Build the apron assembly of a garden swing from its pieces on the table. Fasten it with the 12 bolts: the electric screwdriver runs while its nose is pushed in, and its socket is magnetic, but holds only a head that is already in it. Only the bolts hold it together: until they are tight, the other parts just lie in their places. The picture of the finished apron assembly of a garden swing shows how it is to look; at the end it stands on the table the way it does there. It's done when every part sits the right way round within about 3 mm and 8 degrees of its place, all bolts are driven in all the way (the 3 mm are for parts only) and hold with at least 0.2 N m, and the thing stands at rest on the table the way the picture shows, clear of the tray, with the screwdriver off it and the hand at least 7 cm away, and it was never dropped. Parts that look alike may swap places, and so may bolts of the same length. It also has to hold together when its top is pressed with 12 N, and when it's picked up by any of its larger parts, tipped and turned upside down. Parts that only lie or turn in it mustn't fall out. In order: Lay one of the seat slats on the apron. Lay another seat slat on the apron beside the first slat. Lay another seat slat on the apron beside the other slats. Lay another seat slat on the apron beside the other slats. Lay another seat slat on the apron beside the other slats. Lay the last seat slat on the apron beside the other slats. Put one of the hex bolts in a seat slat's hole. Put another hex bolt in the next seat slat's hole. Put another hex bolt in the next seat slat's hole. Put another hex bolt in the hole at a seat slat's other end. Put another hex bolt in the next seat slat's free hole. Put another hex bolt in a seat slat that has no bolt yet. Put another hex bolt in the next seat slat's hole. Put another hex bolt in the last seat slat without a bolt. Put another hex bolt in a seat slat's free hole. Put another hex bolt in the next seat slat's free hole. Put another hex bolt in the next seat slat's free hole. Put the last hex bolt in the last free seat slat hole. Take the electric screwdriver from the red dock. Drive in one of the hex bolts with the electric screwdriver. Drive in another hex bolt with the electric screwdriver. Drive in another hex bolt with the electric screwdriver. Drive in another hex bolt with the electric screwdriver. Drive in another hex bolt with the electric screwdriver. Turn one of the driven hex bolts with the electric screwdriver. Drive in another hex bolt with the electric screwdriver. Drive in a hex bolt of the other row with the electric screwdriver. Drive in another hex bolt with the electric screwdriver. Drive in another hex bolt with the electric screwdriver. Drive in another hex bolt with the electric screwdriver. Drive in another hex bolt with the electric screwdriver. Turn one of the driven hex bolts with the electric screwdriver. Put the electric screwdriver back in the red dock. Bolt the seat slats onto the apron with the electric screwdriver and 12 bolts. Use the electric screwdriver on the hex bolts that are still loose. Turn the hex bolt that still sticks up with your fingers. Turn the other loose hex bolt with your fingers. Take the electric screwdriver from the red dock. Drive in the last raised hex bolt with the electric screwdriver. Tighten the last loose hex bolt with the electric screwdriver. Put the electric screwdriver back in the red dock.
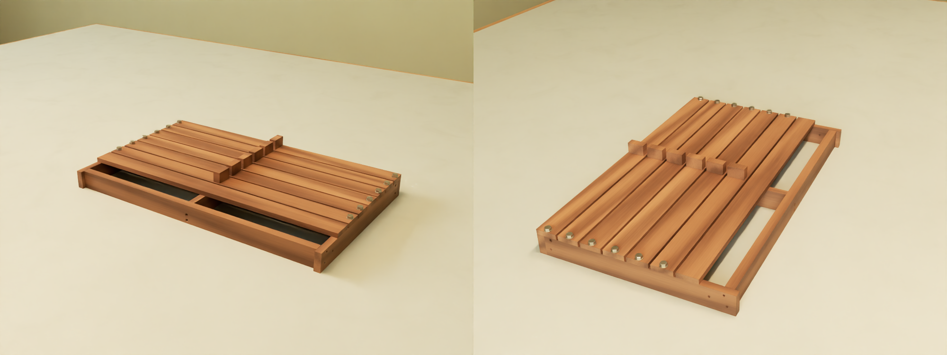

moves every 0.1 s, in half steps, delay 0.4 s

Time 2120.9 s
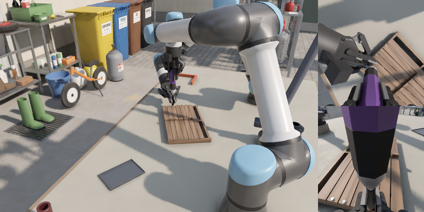C528 R516659563524550417404500472010 L516626564499600499575500434027

hold
hold
hold
hold
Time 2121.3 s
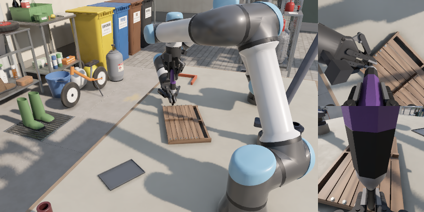C528 R516659563524550417404500472010 L516626564499600499575500434027

hold
hold
hold
hold
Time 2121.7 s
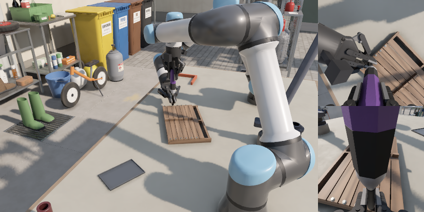C528 R516659563524550417404500472010 L516626564499600499575500434027

hold
hold
hold
hold
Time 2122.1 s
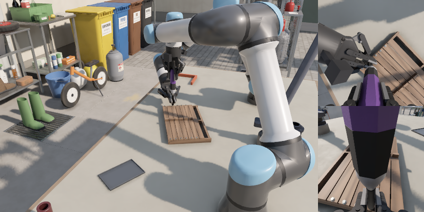C528 R516659563524550417404500472010 L516626564499600499575500434027

hold
hold
hold
hold
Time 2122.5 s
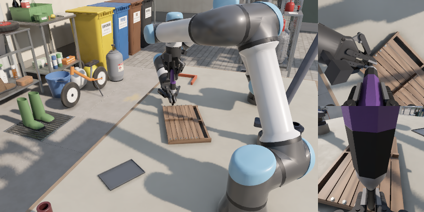C528 R516659563524550417404500472010 L516626564499600499575500434027

hold
hold
hold
hold
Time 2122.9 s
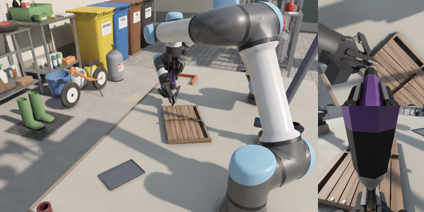C528 R516659563524550417404500472010 L516626564499600499575500434027

hold
hold
R503500501502500499514
R503500501502500499512
